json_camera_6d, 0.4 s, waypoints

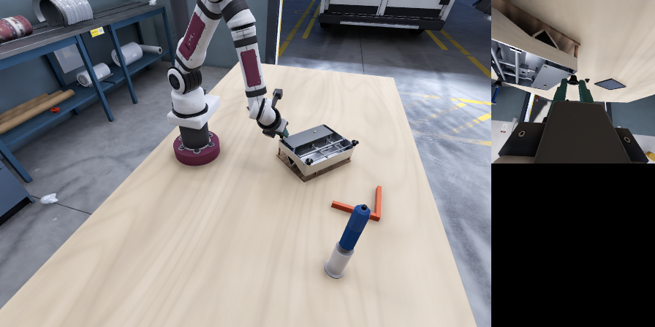R 126 -106 854, 37 14 92, -85 -35 39, 22. Camera 591, 0 -75 -66
{"arm": {"position": [0.126, -0.106, 0.854], "rotation": [-0.378, 0.926, 0.006, -0.851, -0.349, 0.393], "gripper": 0.022}}

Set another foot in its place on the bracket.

{"arm": {"position": [0.127, -0.105, 0.855], "rotation": [-0.377, 0.926, 0.005, -0.851, -0.349, 0.394], "gripper": 0.017}}
